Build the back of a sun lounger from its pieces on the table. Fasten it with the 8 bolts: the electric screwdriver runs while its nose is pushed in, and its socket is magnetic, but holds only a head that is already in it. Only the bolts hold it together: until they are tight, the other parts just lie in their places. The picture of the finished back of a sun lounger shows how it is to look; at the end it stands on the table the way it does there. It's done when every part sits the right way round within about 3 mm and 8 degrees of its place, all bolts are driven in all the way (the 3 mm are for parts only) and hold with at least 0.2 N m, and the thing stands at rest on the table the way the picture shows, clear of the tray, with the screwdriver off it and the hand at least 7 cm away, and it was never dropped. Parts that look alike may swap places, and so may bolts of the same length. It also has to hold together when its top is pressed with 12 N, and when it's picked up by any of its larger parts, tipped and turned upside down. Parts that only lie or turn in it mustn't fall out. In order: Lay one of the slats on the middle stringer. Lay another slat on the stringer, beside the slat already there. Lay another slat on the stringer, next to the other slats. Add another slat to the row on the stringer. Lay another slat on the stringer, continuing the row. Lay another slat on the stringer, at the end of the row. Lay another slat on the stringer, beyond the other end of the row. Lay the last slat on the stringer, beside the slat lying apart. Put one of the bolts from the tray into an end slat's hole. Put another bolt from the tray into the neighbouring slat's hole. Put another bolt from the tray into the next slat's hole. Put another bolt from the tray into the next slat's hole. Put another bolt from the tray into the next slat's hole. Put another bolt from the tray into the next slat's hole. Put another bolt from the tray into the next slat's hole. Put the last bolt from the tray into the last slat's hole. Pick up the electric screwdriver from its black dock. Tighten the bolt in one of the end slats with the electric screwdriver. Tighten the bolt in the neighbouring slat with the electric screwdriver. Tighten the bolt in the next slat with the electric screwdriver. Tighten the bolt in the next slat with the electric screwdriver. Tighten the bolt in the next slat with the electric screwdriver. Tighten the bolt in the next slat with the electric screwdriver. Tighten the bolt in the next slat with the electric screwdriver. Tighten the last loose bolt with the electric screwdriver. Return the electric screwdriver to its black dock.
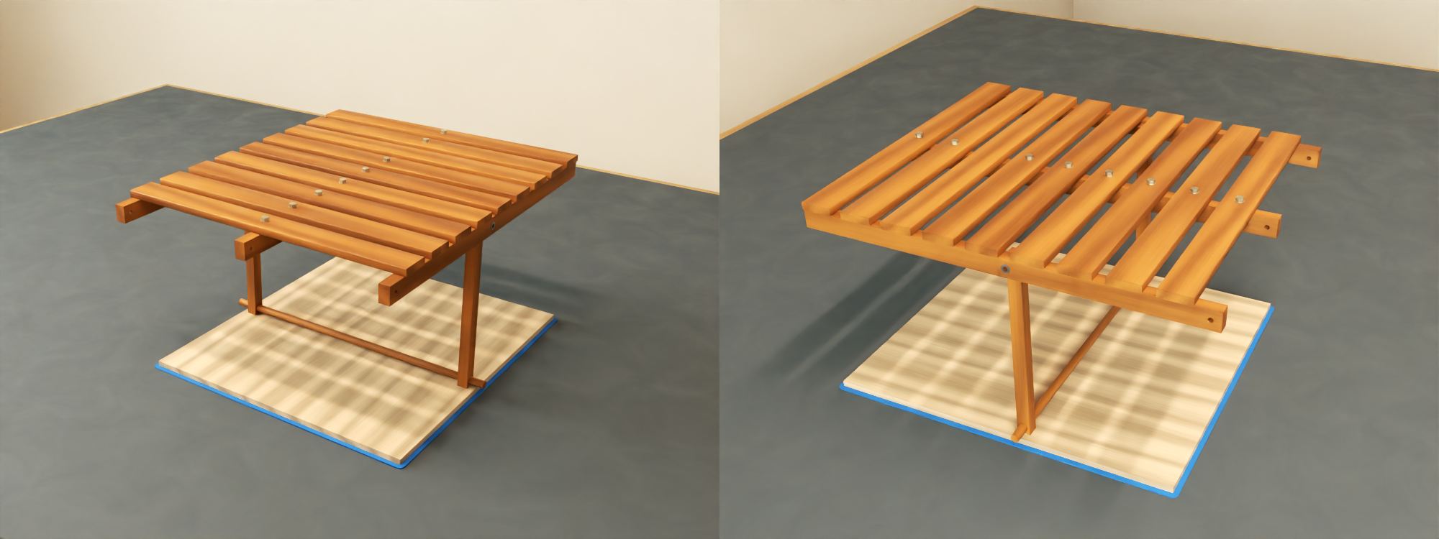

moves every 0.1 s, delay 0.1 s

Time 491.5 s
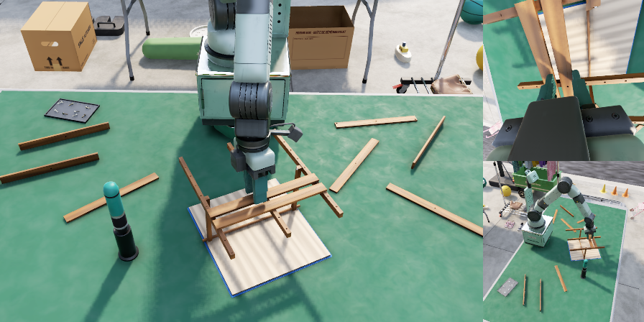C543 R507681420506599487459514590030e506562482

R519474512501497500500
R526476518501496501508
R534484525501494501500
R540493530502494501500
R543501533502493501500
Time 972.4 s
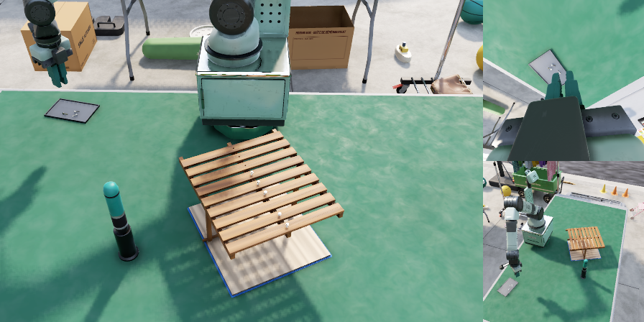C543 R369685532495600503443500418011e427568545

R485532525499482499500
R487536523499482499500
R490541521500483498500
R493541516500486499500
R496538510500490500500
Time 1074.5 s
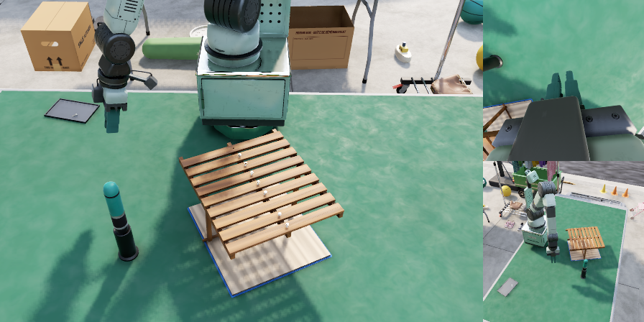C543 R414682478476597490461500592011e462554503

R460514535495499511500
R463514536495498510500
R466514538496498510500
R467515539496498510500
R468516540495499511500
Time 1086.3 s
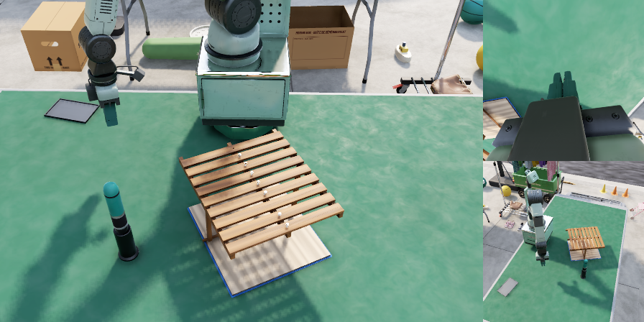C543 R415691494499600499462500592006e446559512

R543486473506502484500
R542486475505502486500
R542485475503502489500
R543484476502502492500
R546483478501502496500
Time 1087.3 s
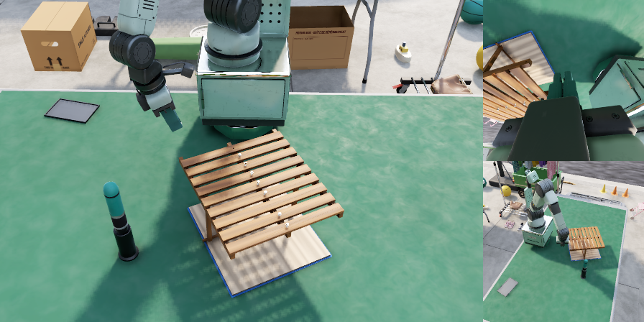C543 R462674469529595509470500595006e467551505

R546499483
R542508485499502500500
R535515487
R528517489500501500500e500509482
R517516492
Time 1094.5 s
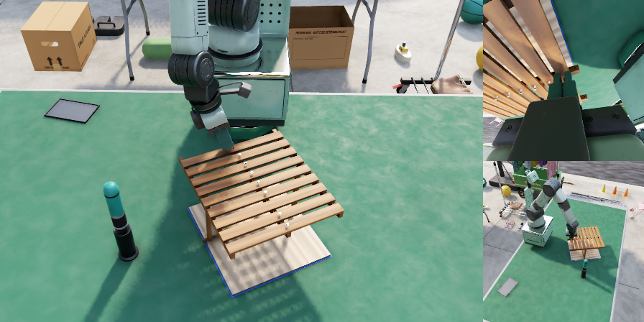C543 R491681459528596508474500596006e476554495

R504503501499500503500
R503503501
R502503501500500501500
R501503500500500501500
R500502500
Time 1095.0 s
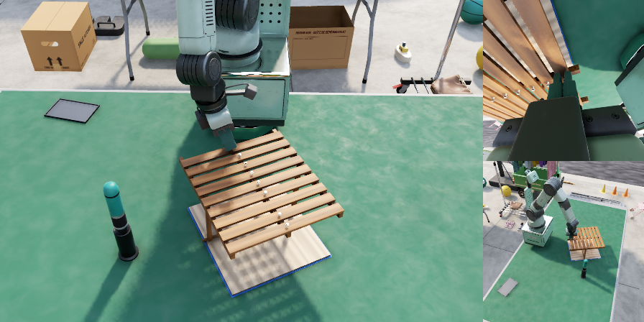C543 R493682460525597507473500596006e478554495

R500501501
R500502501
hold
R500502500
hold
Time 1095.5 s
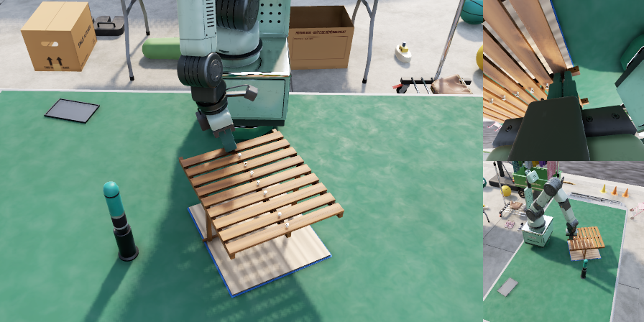C543 R492683460525597507474500596006e478554494

hold
hold
hold
hold
hold
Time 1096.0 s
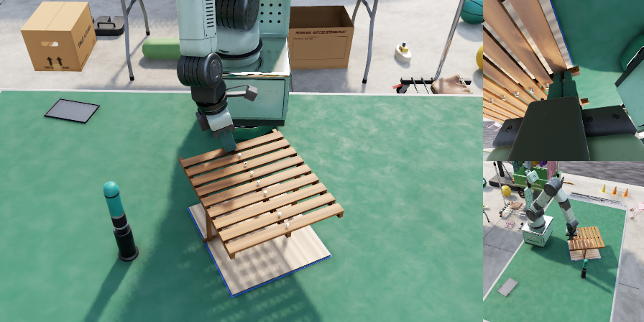C543 R492683460525597507474500596006e478554494

hold
hold
hold
hold
hold
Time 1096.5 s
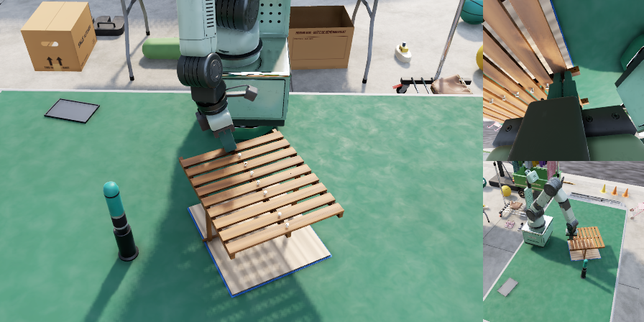C543 R492683460525597507474500596006e478554494

hold
hold
R501501500
hold
hold
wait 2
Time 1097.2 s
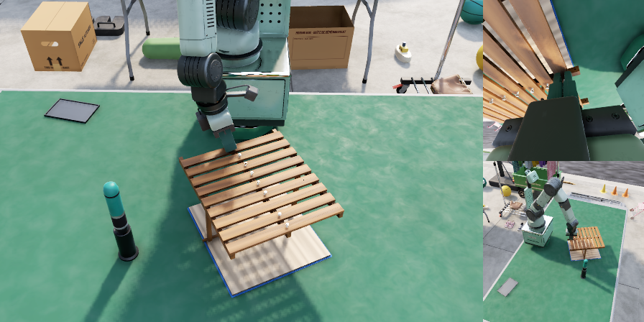C543 R493683460525597507474500596006e478554494

hold
hold
hold
hold
R501501500500500500509
hold
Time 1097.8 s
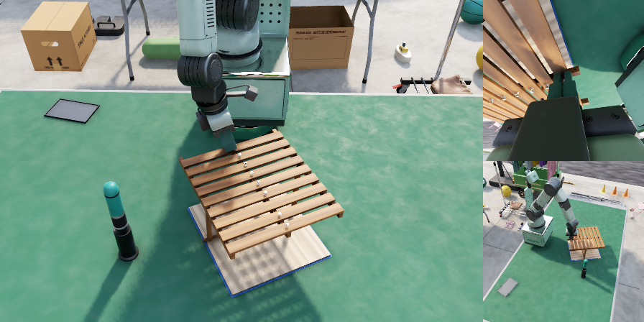C543 R493683460525597507474500596006e478554494

hold
R500500500
R499500500
hold
R499500500500500500509
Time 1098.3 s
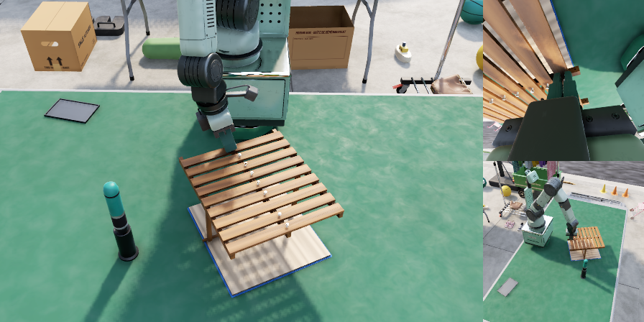C543 R493683460525597507474500596006e478554494

hold
R499500499500500500515
R499500499500500500504
R500500500500500500497
hold
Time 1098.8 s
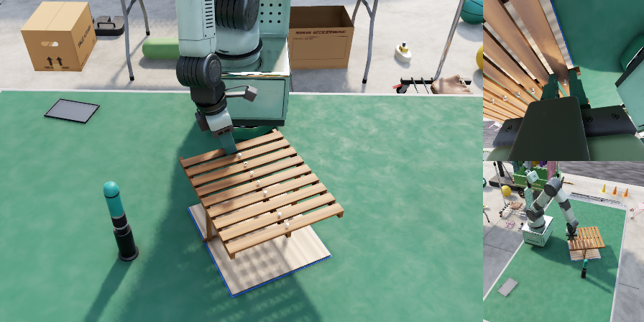C543 R492683460525597507474500596021e478554494

R500500500500500500497
hold
hold
R500500500500500500497
hold
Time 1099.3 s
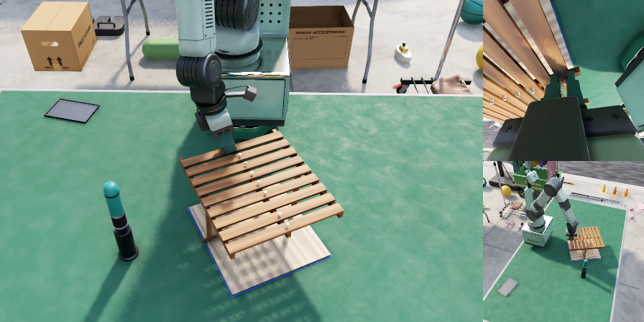C543 R492683460525597507474500596015e478554494

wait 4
R500500500500500500503
hold
hold
R500500500500500500497
hold
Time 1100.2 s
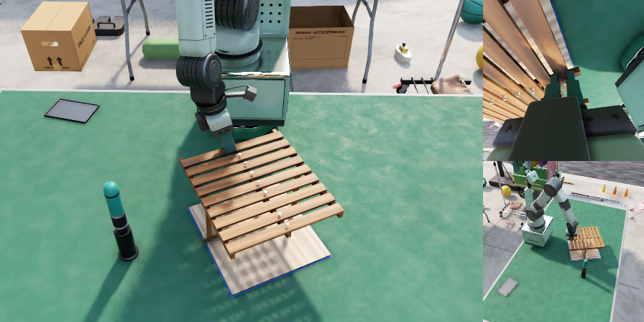C543 R492683460525597507474500596015e478554494

hold
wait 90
R500498501
R500495501
R498488499
R495482496499500501500
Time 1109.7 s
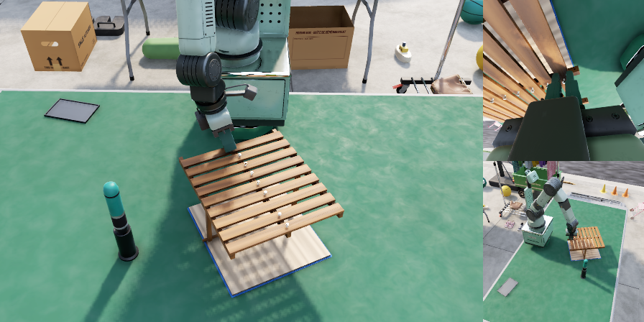C543 R492682460525597507474500596011e478554495

R489475491499500502500
R483471486500499503540
R477470480500499503540
R471471475499499504540
R466474472498499505532
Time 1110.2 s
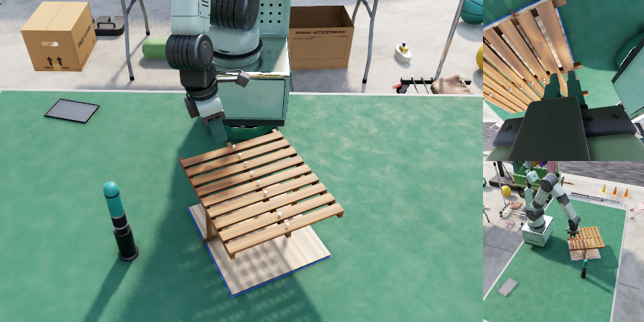C543 R485669454522597506473500596024e481549502

R463477471499498505500
R463480470499498504500
R463481469499499505500
R462484469498499505500
R460487470498498505500
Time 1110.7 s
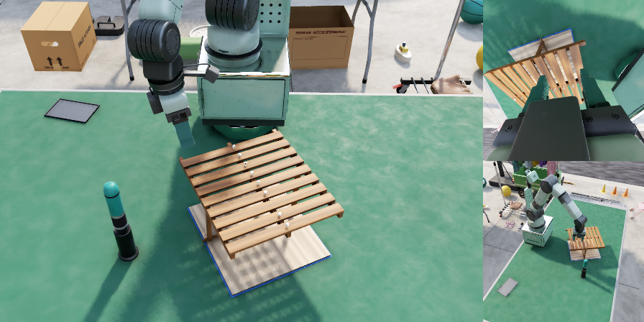C543 R467657439514599504470500596056e478551499

R458492471498498505500
R456496472499499505500
R458502473499499504500
R460507473498498504500
R466511476498498504500
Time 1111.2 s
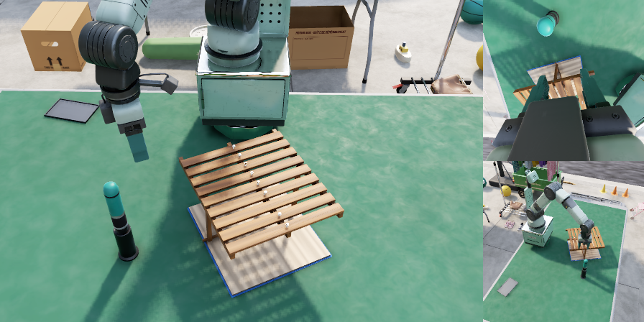C543 R445653423505600502468500595056e471559490

R471513481498499504500
R480513488
R487511493
R494507497500500501500
R498504499
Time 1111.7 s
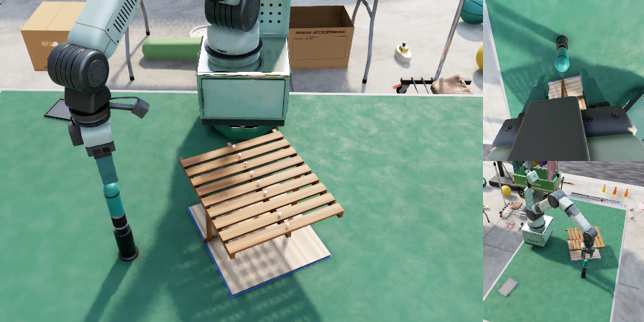C543 R432659415501600500466500594056e465568482

R500501500
hold
hold
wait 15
R500502500
R500506500
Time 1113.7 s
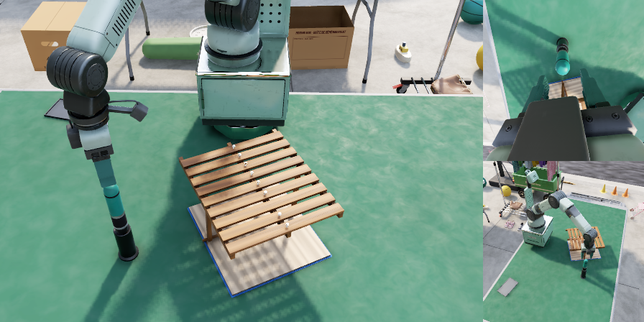C543 R431660415500600500466500594056e465568481

R499513500
R499519500
R499525500
R500531499
R500533499
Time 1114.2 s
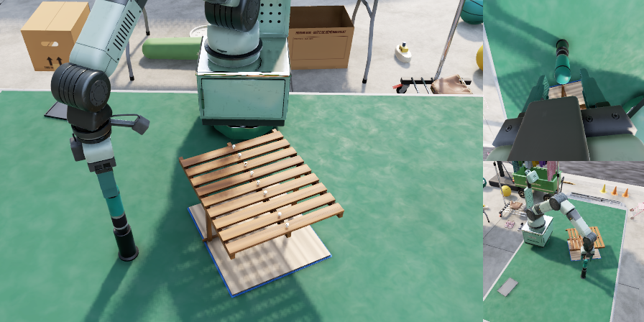C543 R431671414500600500466500594056e463572478

R500532499
R500526499e492512494
R500520499
R500513500
R500508500
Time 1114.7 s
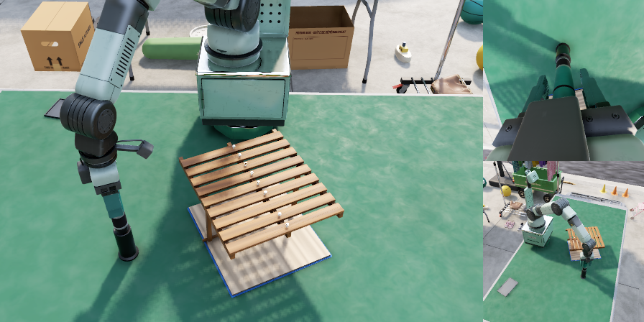C543 R431683414500600500466500594056e460578475

R500504500
hold
hold
R500500500500500500460
R500500500500500500460
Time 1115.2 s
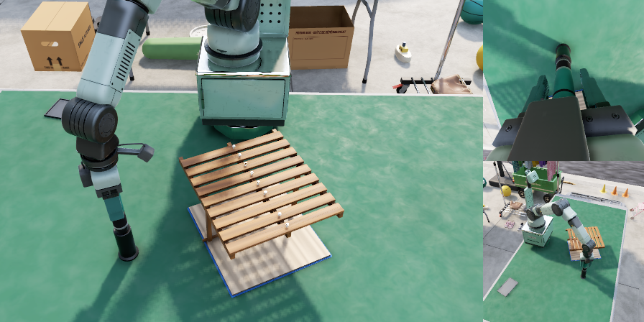C543 R431685414500600500466500594056e460579474

R500500500500500500460
R500500500500500500461
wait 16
R500498500
R501496501
R501490501500500500500
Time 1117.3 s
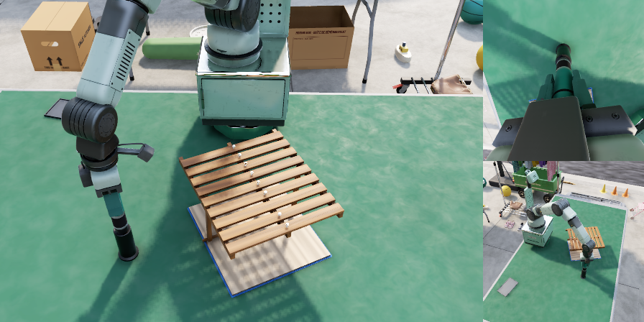C543 R431684414500600500466500594031e460578474

R501484500
R500474499
R499467499
R499461499
R500459499
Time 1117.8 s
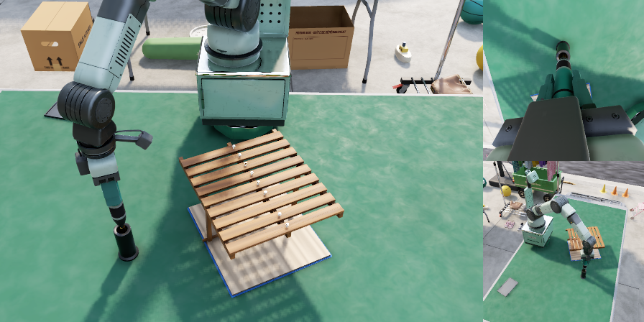C543 R431675414500600500466500594031e462574477

R505456501
R512455505
R519457511500499500500
R524461517
R531466522500498500500
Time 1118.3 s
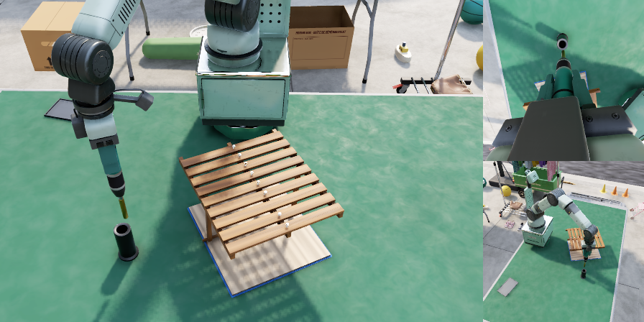C543 R437651417500600500465500594031e469561488

R537472525
R541478527500498500500
R544482528
R544485531
R543486533501498499500
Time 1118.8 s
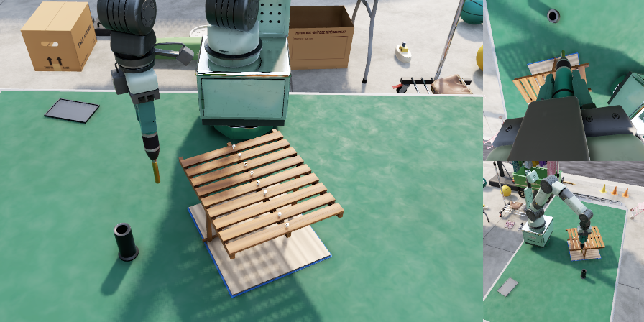C543 R458638431500600499463501593031e482547506

R541488533
R541489533500498500500
R541491534
R541494534500499500500
R537497530501499500500
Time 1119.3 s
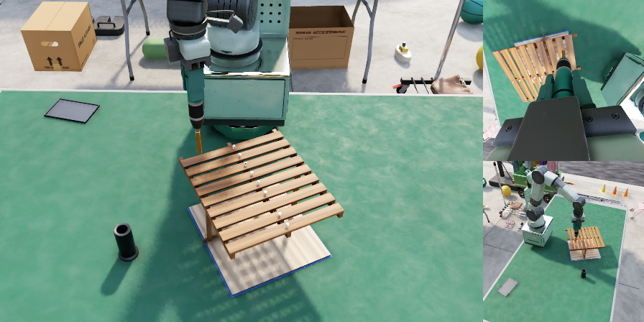C543 R477633447500600499460501592031e490541521

R531498524501499500500
R524499517
R516499511500499499500
R509499506
hold
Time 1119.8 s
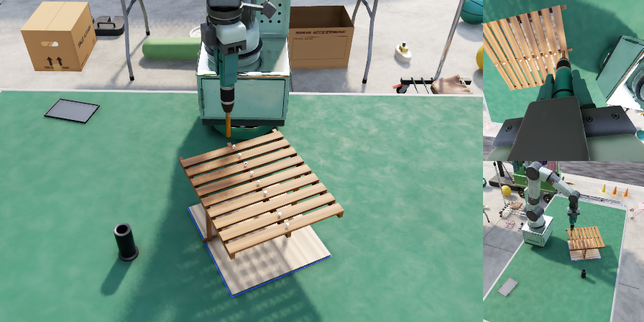C543 R492633459500600500458500591031e494539534

hold
hold
hold
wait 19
R501502500
R502506501
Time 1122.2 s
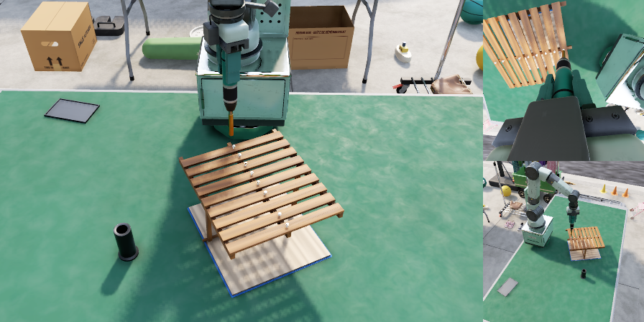C543 R493633460500600500458501591031e494539533

R503511502
R503514502
R503514501
R502511501
R501506501
